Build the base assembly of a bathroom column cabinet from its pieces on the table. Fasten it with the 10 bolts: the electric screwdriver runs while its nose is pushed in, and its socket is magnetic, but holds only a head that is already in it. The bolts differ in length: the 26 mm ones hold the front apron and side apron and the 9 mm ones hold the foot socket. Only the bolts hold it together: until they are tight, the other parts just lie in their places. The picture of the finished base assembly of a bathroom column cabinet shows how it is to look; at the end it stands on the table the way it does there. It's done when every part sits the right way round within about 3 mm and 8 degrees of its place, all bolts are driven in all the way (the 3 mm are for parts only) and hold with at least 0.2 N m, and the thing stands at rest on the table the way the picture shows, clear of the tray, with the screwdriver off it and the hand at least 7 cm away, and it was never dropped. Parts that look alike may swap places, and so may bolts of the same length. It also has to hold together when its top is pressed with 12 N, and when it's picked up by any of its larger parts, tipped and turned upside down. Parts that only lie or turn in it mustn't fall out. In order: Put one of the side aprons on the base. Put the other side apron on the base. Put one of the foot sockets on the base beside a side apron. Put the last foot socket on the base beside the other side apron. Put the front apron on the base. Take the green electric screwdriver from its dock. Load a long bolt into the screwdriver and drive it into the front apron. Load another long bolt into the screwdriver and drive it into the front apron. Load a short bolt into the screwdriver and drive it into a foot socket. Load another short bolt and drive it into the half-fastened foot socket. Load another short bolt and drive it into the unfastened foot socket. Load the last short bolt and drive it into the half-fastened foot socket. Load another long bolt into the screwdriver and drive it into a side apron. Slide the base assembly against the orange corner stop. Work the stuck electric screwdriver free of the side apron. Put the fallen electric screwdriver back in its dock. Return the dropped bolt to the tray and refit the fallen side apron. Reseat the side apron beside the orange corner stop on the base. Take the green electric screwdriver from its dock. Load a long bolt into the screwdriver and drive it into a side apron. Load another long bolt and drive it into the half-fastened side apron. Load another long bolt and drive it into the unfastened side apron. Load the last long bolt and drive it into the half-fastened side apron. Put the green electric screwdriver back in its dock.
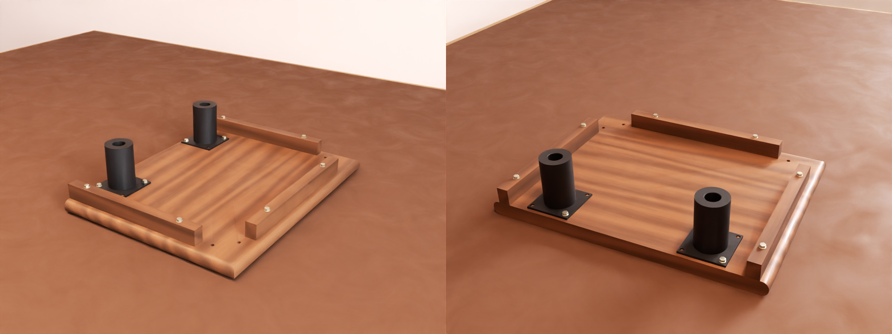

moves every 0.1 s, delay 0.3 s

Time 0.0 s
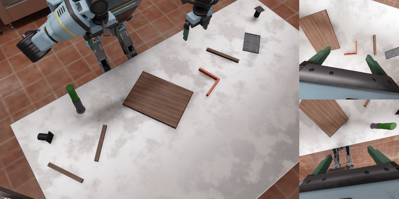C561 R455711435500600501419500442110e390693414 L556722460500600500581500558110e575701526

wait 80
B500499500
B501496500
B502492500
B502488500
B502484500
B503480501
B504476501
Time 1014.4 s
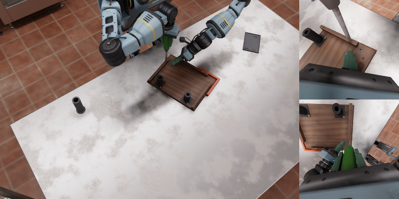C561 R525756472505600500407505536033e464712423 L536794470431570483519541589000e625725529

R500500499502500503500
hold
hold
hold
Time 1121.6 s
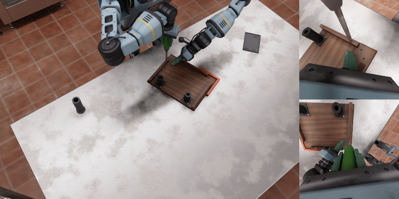C561 R525756472506600501407505536033e463711423 L536794470433572483520540590000e624722528

hold
hold
hold
hold
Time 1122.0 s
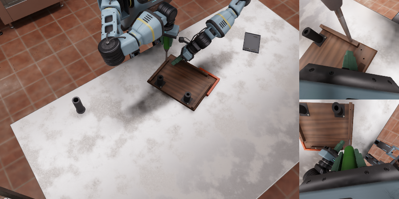C561 R525756472506600501407505536033e463711423 L536794470433572483520540590000e624723528

hold
hold
hold
hold
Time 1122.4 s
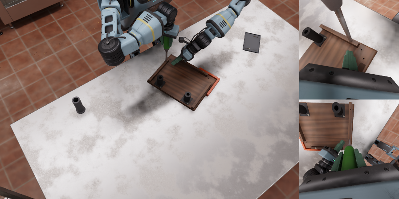C561 R525756472506600501407505536033e463711423 L536794470433572483520540590000e624723528

hold
hold
hold
hold
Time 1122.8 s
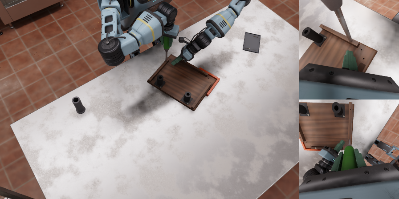C561 R525756472506600501407505536033e463711423 L536794470433572483520540590000e624723528

hold
hold
hold
hold
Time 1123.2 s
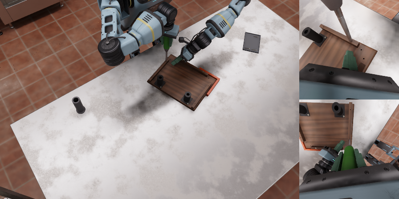C561 R525756472506600501407505536033e463711423 L536794470433572483520540590000e624723528

hold
hold
hold
hold
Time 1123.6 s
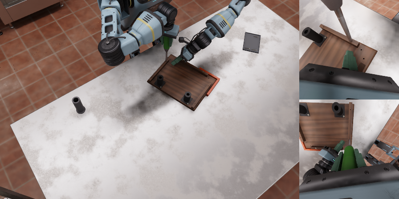C561 R525756472506600501407505536033e463711423 L536794470433572483520540590000e624723528

hold
hold
hold
hold
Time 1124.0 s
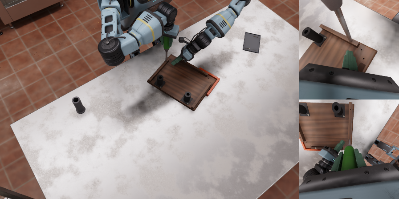C561 R525756472506600501407505536033e463711423 L536794470433572483520540590000e624723528

hold
hold
hold
hold
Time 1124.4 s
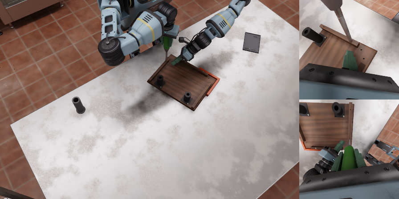C561 R525756472506600501407505536033e463711423 L536794470433572483520540590000e624723528

hold
hold
hold
hold
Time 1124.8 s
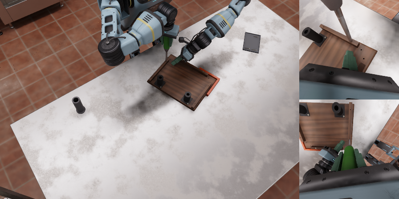C561 R525756472506600501407505536033e463711423 L536794470433572483520540590000e624723528

R498500499500500503521
L502498501
L504493501
L507485500
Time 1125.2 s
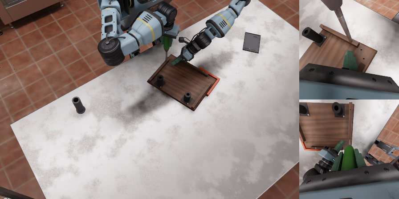C561 R525756472506600501407505536041e463711423 L536794470433572483520540590000e624723528

L509478500
L508481500
L505488500
L502495500
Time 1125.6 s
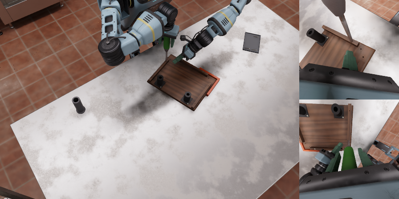C561 R525756472504600501407503536054e463711423 L539788470433572483520539590000e626719530

hold
L500500500
hold
hold
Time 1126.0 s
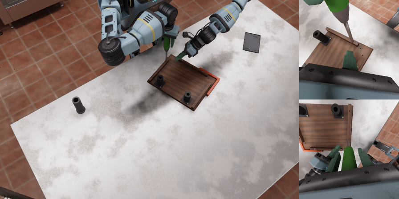C561 R525756472504600501407503536054e463711423 L540785470433572483520539590000e627718531

hold
hold
hold
hold
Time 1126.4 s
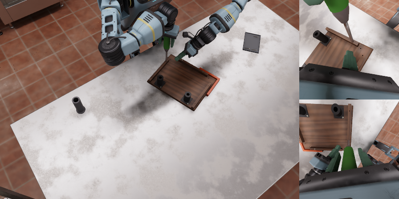C561 R525756472504600501407503536054e463711423 L540785471433572483520539590000e627718531

hold
hold
hold
hold
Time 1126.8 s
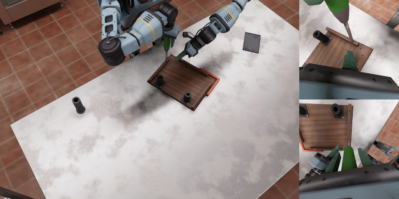C561 R525756472504600501407503536054e463711423 L540785471433572483520539590000e627718531

hold
hold
hold
hold
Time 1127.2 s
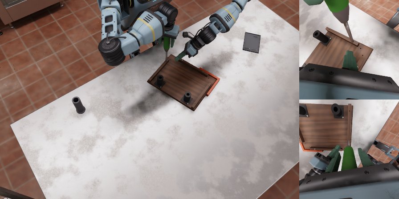C561 R525756472504600501407503536054e463711423 L540785471433572483520539590000e627718531

hold
R501500500
R502500499 L501500499 B499500500
R502500498 L503500497 B497499500
R503500497 L504500496 B495499500
R504500495 L504500496 B493499500
R506500494 L506500495 B491499500
R508500493 L508500493 B490498500
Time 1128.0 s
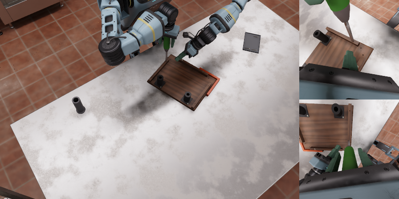C561 R525756472504600501407503536054e463711424 L540785470433572483520539590000e626718532

R509500492 L508500492 B488498500
R509500491 L508500491e499501499 B487498500
R509499491 L509499491 B486498500
R510499490 L511500490 B486497499
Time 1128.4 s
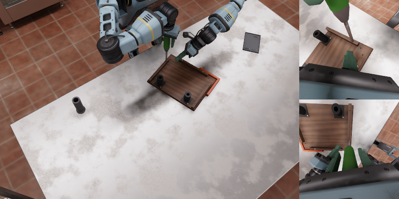C561 R525756472504600502407503536054e460711427 L540785470433572484520539590000e623720536

R511500490 L511500489 B485497499
R511501489 L511500489 B485497500
R511500489 L511500490 B484497500
R511500490e504497501 L511500489 B484498500
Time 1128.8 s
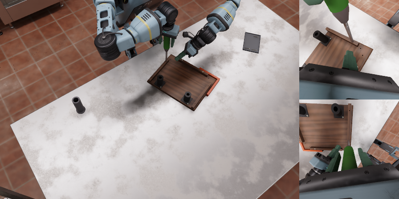C561 R525756472504600502407503536054e457712432 L540785470433572484520539590000e618722540

R510500490 L510500490 B485498500
R510500490 L510500490 B486497500
R509501490 L509502491 B487497500
R509500491 L508500491 B488498500
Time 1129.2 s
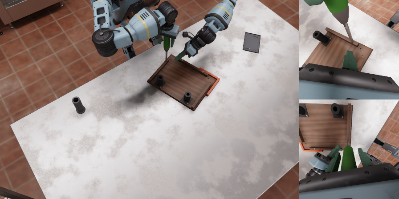C561 R525755473504600501407503536054e454711437 L540784471433572484520539590000e612723544

R508500493 L508500492 B489498500
R507500494 L508500493 B490499500
R505500494 L506500494 B492499500
R505500496 L504500496 B494499499
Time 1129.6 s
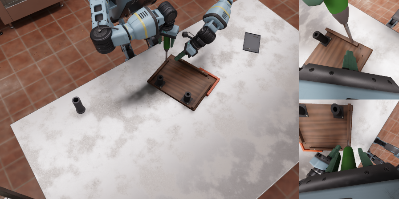C561 R524756473504600502407503536054e452711441 L540785471433572484520539590000e607724547

R504500497 L503500497 B496499500
L502500498
hold
hold
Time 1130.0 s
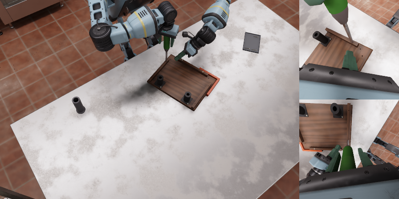C561 R524756473504600502407503536054e451712444 L539785471433572484520539590000e604725549

R500500499
hold
hold
hold
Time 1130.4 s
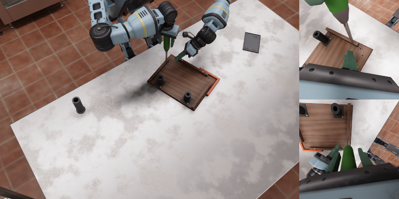C561 R524756472504600502407503536054e451712444 L540785471433572484520539590000e604725549

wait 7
L503499498499501499500
L508497496498502496500
L517495492497504493500
L526492488495506489500
L530491484492509485500
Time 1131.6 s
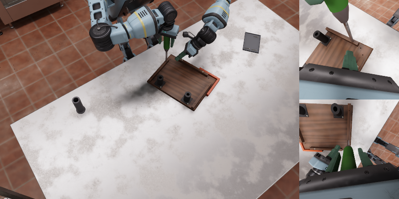C561 R524756472504600502407503536054e451712444 L541784470435574483523540589000e604724548

L531492480491510483500
L531497477490512479500
L530500475488514476500
L528502472487515474500e484483485
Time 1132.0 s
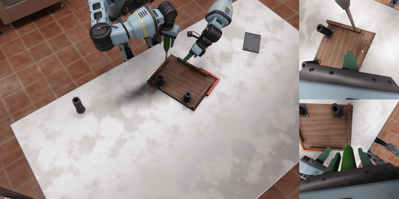C561 R524756473504600502407503536054e451711444 L554781463449584482542542580000e602718545

L525504470486515473500
L522504470486515473500
L521506472486515473500
L517507476488513477500
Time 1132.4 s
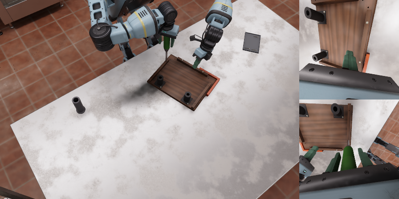C561 R524756472504600501407503536054e451711444 L567781451479594473573533560000e595712539

L512511483491510483500
L508514488494506489500
L505515493496503493500
L502514496498502496500
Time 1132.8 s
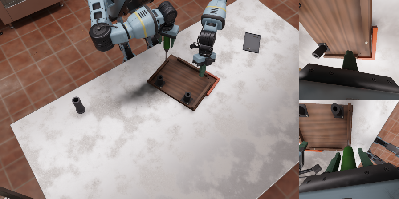C561 R524756472504600502407503536054e451711444 L574785441504591459591513539000e590710534

L501512499
L501507500
hold
hold
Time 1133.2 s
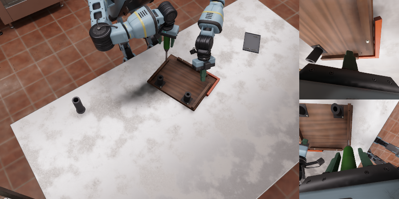C561 R524756472504600502407503536054e451711444 L576791439509589456593508535000e588714533

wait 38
L500501500
R501500500499498500500 L500503500
R501500500499497500500 L500504500
R501500500499497500500 L500505499
R500500500499497500500 L500504499
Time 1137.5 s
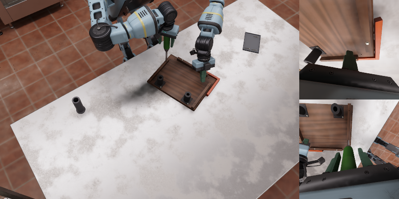C561 R524756472504600501407503536054e451711444 L576792439509589456593508536000e588714532

hold
hold
R500500500500500500460
R500500500500500500460
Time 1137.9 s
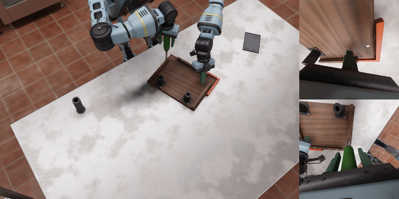C561 R525756472504600500405504531054e452711444 L576794439509589456593508536000e588716532

R500500500500500500460
R500500501500500500490 L500500500
R499500501500500501490
R499500501501500501490
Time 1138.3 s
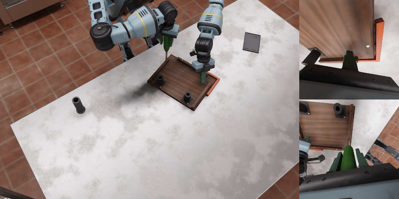C561 R525756472505600500405505531033e452711444 L576794439509589456593508536000e588716532

hold
hold
hold
hold
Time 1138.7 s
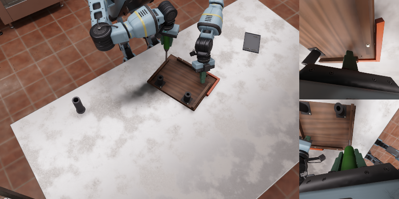C561 R525756472505600499405505531033e451711444 L576794438509589456593508536000e588716532

hold
hold
hold
hold
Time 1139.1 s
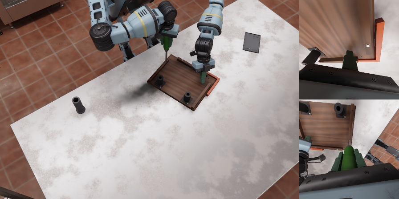C561 R525756472505600500405505531033e451711444 L576794438509589456593508536000e588716532

hold
hold
hold
hold
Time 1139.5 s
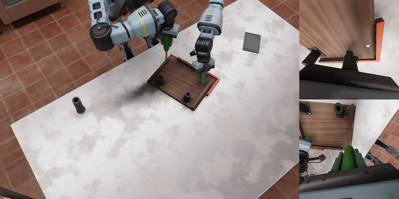C561 R525756472505600499405505531033e451711444 L576794439509589456593508536000e588716532

hold
hold
hold
hold
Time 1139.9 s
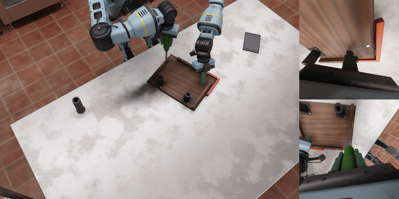C561 R525756472505600499405505531033e451711444 L576794438509589456593508536000e588716532

hold
hold
hold
hold
